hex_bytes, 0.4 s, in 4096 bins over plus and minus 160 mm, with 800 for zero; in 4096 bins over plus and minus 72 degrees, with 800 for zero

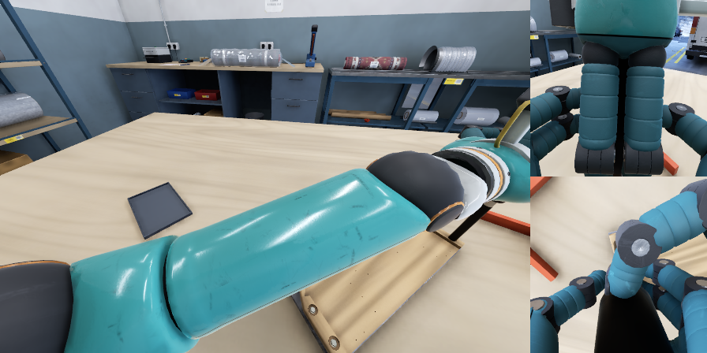R 342 150 193, -8 100 -3, -95 -8 -30, 19, tips 0 -17 145, 12 19 146, -12 19 145. L 350 109 197, 95 1 31, 31 0 -95, 31, tips 0 26 130, 12 -22 131, -12 -22 131. Base. Head 12 36. Camera 298, 0 59 81, 100 0 0

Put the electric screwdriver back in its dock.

80B7138107208037FAF7E80080080080080080080080080080D81560D7FE739802A0E80087082580075D836800759833800800800800800
